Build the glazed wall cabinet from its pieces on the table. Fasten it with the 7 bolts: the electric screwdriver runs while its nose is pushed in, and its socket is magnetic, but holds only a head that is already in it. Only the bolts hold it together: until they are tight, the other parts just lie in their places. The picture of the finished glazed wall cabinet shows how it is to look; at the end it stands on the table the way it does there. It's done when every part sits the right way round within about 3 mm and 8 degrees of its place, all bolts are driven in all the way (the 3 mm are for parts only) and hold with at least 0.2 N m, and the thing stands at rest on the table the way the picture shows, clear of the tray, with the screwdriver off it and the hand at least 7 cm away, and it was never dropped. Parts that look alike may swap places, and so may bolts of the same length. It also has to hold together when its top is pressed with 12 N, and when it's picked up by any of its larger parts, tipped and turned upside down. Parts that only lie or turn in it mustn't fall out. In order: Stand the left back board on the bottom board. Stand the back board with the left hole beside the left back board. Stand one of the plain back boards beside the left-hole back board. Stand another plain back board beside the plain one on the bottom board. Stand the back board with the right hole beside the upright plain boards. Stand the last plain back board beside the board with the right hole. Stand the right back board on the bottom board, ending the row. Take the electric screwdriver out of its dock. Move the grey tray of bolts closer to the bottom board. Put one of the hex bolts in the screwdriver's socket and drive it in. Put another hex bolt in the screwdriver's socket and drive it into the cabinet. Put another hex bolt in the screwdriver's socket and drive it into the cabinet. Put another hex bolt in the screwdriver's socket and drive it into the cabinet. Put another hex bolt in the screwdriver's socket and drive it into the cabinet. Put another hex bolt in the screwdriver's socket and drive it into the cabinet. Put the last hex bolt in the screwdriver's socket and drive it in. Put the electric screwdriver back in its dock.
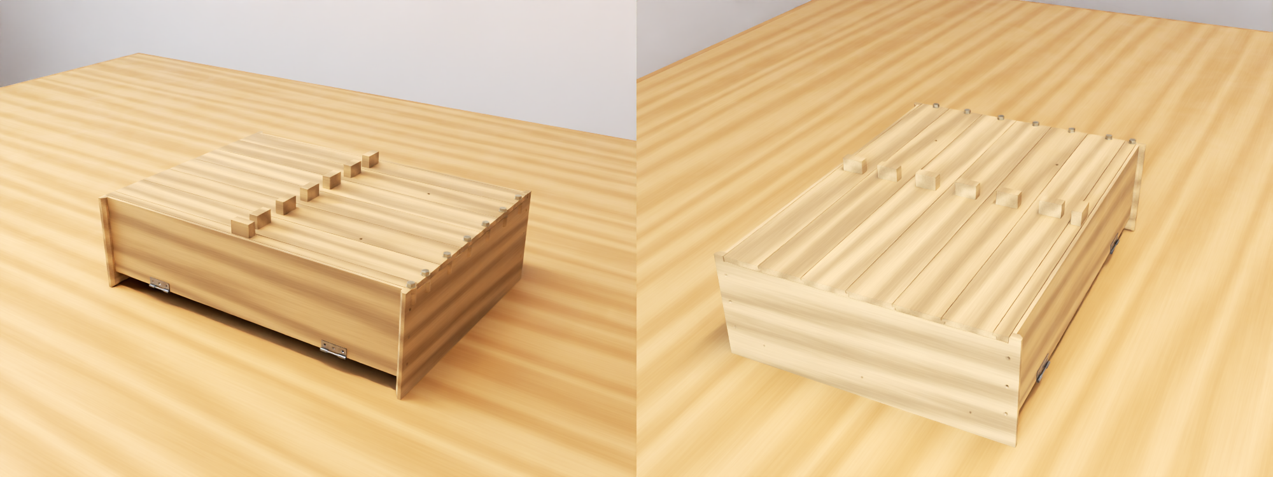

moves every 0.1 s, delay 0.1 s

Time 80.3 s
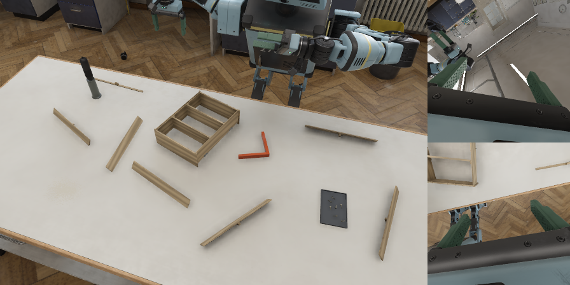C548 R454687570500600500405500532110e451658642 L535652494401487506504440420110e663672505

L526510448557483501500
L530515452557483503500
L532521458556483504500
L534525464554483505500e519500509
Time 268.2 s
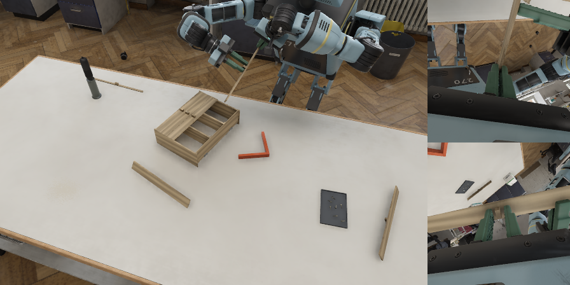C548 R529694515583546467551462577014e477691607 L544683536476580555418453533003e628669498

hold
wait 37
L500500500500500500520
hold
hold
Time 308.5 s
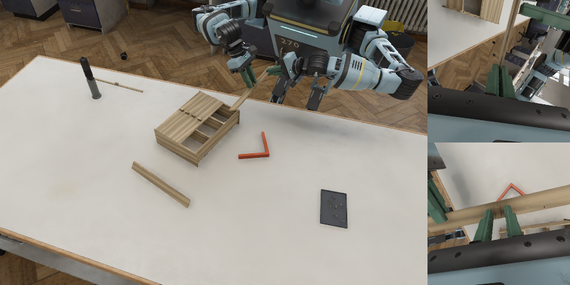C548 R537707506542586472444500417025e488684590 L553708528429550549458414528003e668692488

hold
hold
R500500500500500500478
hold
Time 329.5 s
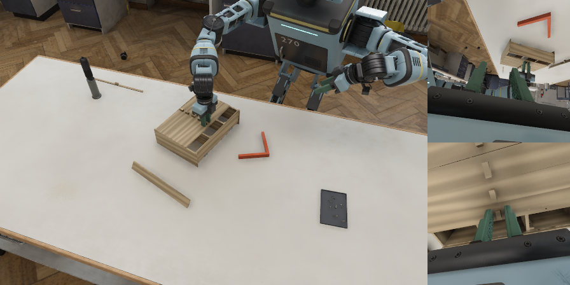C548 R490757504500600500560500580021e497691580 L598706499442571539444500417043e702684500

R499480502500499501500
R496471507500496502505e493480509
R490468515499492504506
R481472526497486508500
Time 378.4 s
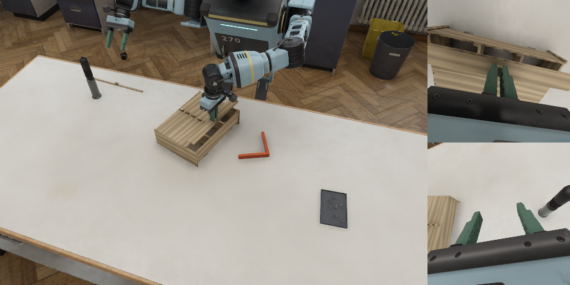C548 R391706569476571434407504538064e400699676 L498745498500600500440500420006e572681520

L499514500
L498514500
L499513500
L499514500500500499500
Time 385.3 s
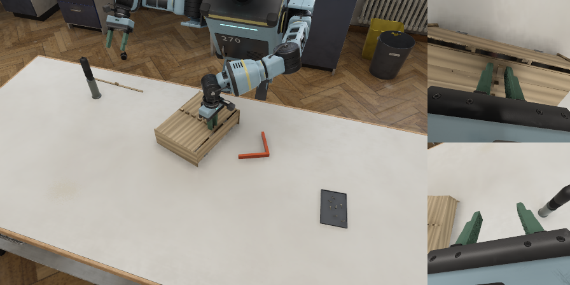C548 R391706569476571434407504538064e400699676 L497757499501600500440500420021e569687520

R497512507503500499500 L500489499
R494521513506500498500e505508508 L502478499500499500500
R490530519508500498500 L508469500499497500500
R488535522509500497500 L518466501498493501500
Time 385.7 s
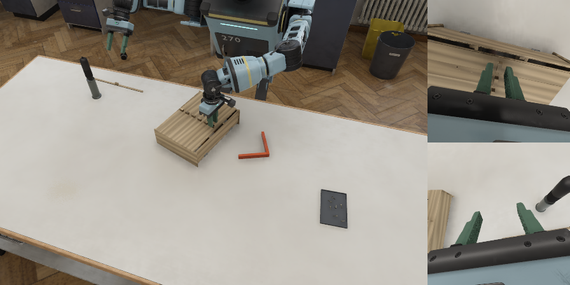C548 R389712573477575438407503538064e401700678 L497750499501600499441500419021e570684520

R488538525510500496500 L532472503498489501500
R488535524510500497500 L540475503497486502500
R487535523510500497500e507505510 L543478503496485502500
R486536523510500497500 L543478503496484502500
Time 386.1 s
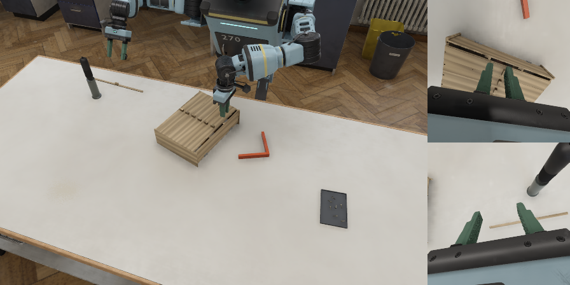C548 R383729584481585450408502538064e405703684 L512738500499600495456495410021e585675519

R485536522509500497500 L543478503497484502500
R485538523510500496500 L544480504498485502500e547486509
R486537523511500496500 L544479504497485503500
R488535523510500497500 L544479505497484503500
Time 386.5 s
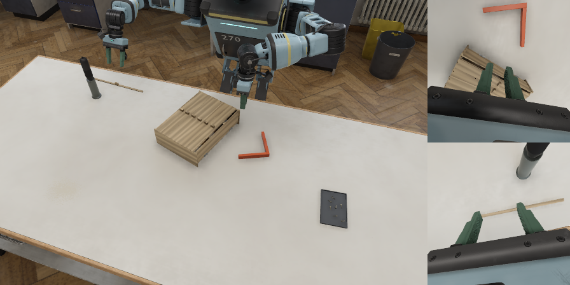C548 R377745594486592463408502538064e407704687 L531729502496599489478488403021e606668521

R491528520508500498500 L543478503497484503500
R493522516506501498500 L544480502497485503500e544494518
R495516511504501499500 L544479503497485504500
R496511508503500499500 L544479504497485504500
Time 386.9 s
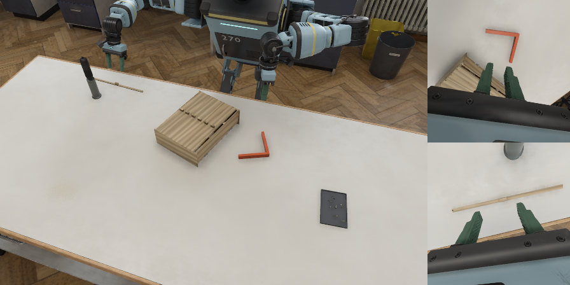C548 R373757602490596473408501538064e408703688 L550719503494598482503482402021e626665528

R498507505 L544480504498485504500e541513520
R498504503502500500500 L538481504498487504500
L529486503498490503500e524514514
L520489502499493502500
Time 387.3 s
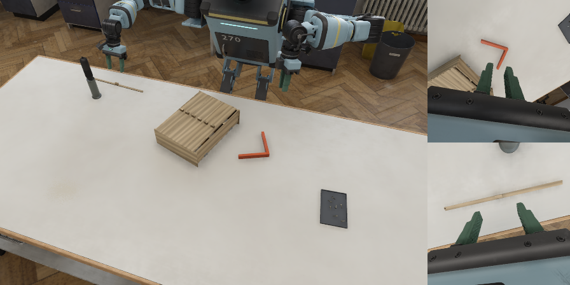C548 R372760604490597476408500538064e407703688 L567711505492597477524479405021e644668537

L513493501500495501500
L507495500
L502499500500499500500
hold
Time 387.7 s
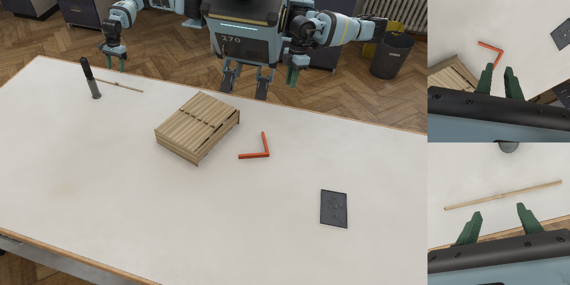C548 R372760604490597476408500538064e407703688 L572708505492597476530479407021e649671540

hold
hold
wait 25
R500501500500500500492
R499505498
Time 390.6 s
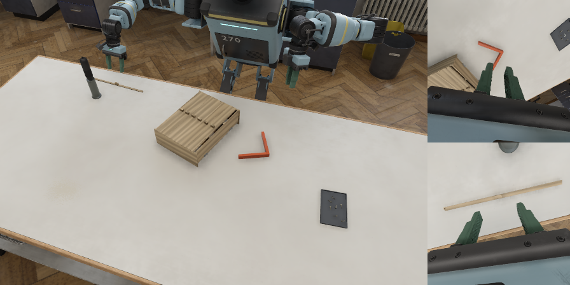C548 R372760604490597476408500538064e407703688 L572708505492597476531479407021e649671540

R498511496500500500479
R497519494
R497524494499500500490
R497523495
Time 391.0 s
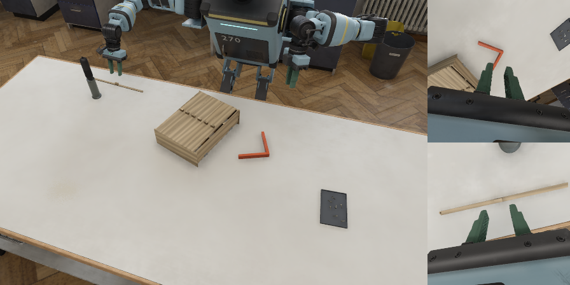C548 R371766602490597476408500538033e406702686 L572708505492597476531479407021e649671540

R498521495
R499517496
R499513497
R499509497
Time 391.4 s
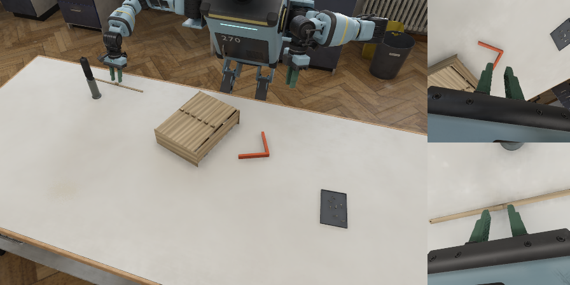C548 R370774600490597476408500538032e404701683 L572708505492597476531479407021e649671540

R499506498
R499504498
R500503499
hold
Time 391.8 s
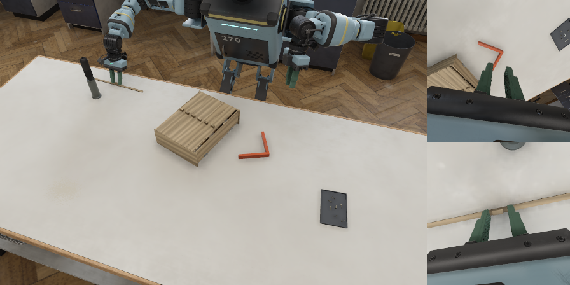C548 R370777599490597476408500538032e403701681 L572708505492597476531479407021e649671540

hold
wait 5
R500500500500500500481
hold
hold
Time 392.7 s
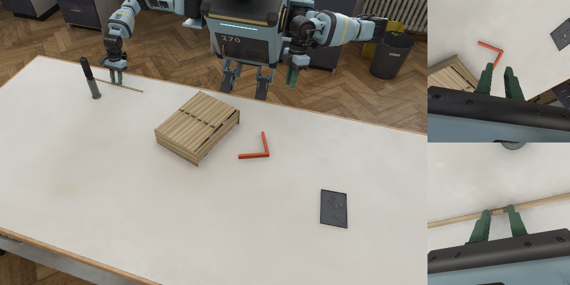C548 R370777599490596476408500538030e403701681 L572708505492597476531479407021e649671540

hold
R500500500500500500491
R500500500500500500491
R500500500500500500492
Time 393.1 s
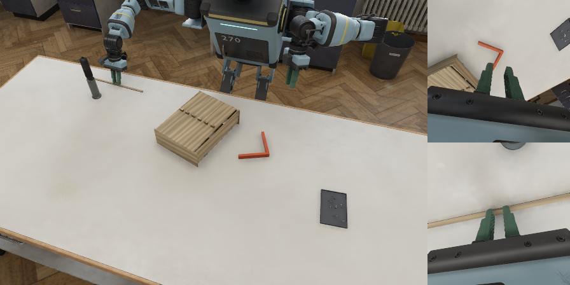C548 R370777599490596476408500538017e403701681 L572708505492597476531479407021e649671540

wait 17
R500496500
R500490500e502504503
R501482501
R503474500
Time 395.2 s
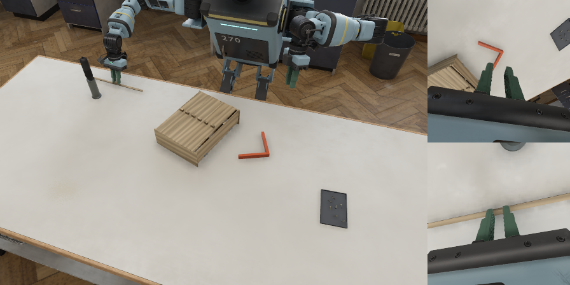C548 R370775599490596476408500538017e403701681 L572708505492597476531479407021e649672540

R509472497501498500500
R519473494501495500500
R530477489501493500500e500501500
R540482485502492500500
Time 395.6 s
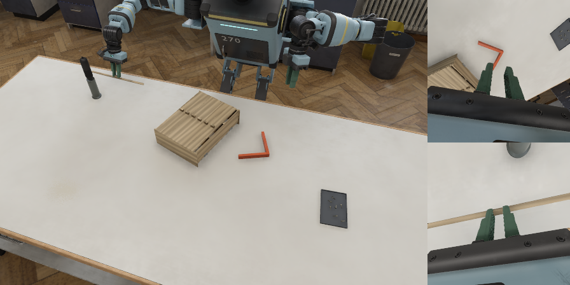C548 R374764598491597476406500535017e404701684 L572708505492597476531479407021e649672540

R545484481502491500500
R545484480501490499500
R545485482501490499500
R546486483501490499500
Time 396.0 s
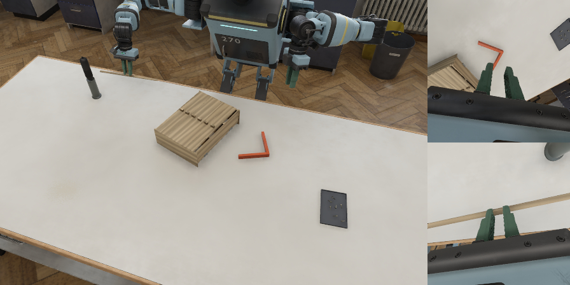C548 R393756590494597477403499522017e402700680 L572708505492597476531479407021e649672540

R545486481501490499500
R543487479501490499500
R543488478501490500500
R544487477500490500500e488486461
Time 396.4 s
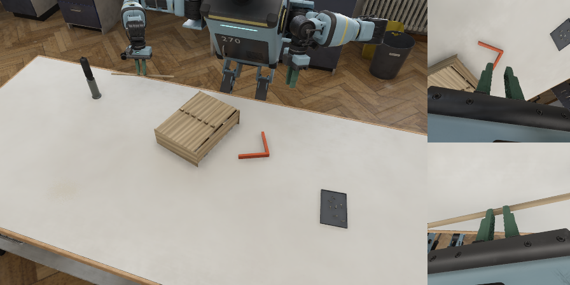C548 R413750582498597478400499507017e397697670 L572708505492597476531479407021e649672540

R544487476500489499500
R542489475501489499500e492481452
R541491474501489499500e495480449 Le500504498
R539491471500489499500
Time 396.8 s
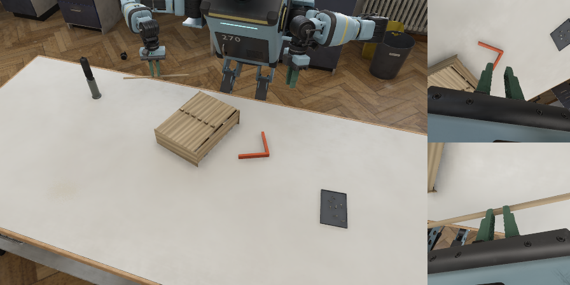C548 R432744572501598479400499491017e393691650 L572708505492597476531479407021e649670541

R538492471500489500500
R539491470500489500500e507482447
R539492470500489499500
R538491469500489499500
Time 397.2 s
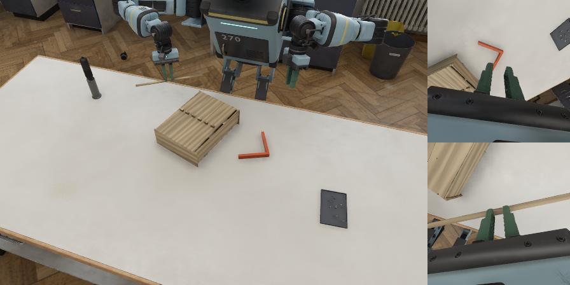C548 R449741559505598480403500475017e394683626 L572708505492597476531479407021e649672540

R538491468499489499500
R537493466499489499500e521488454
R535495465499489499500
R533495464499488499500
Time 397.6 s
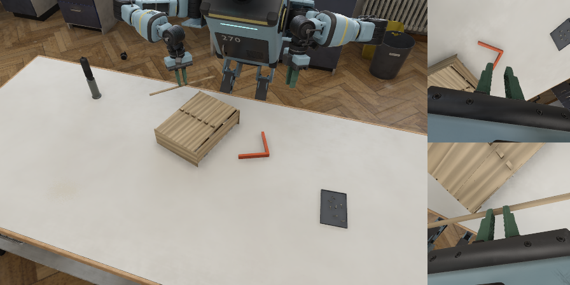C548 R465737545509598481409501459017e402677605 L572708505492597476531479407021e649672540

R532497463499488499500
R532497462499489500500e529498463
R530499460499489500500 Le500498501
R528500459499489499500
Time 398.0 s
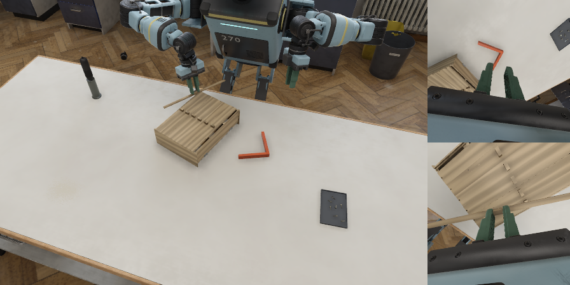C548 R480736528513598483418501443017e414676587 L572708505492597476531479407021e649673540

R527500457498489499500
R526504456498489499500
R525502457498489499500
R524502460498489499500
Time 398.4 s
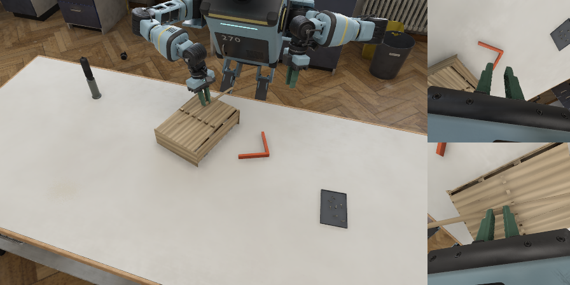C548 R492736510517597484429501430017e428679573 L572708505492597476531479407021e649672540

R520506468498491499500
R515511477498494500500
R507514486498497500500
R502514494e504505498
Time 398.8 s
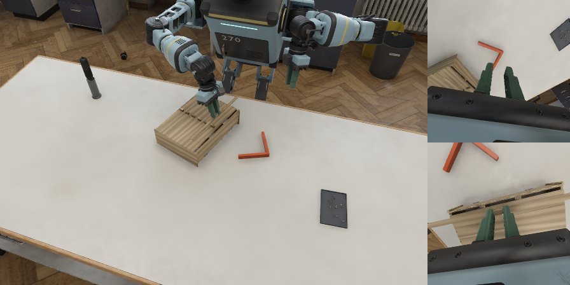C548 R501739496521597485439501421017e442684564 L572708505492597476531479407021e649672540

R499511499
R500507500
R500505501
R500503501
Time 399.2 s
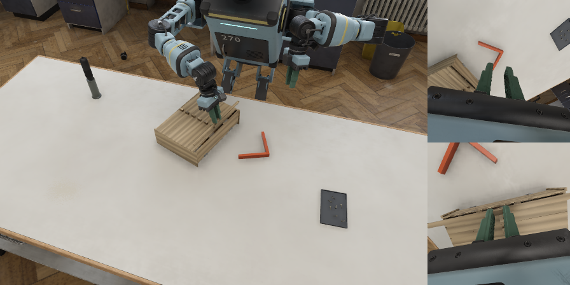C548 R502744494521597484439500420017e443686564 L572708505492597476531479407021e649672540

R500502500
hold
R500500500500499500500
hold
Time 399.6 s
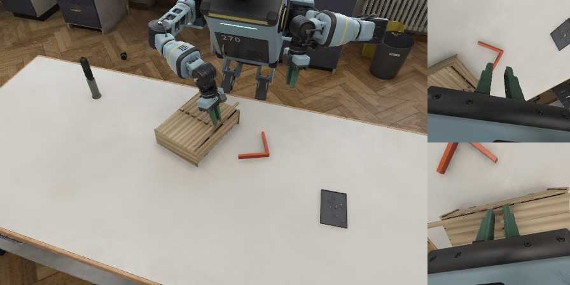C548 R502745494521597484439500420017e443686564 L572708505492597476531479407021e649672540

hold
hold
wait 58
R500503500
R499508500
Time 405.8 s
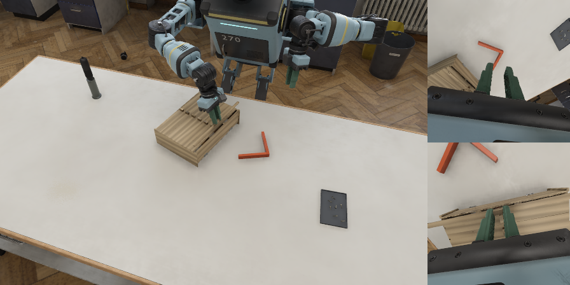C548 R502745494521597484440500420017e443686564 L572708505492597476531479407021e649672540

R499512501
R499513502
R499513502
R498513502500501500500
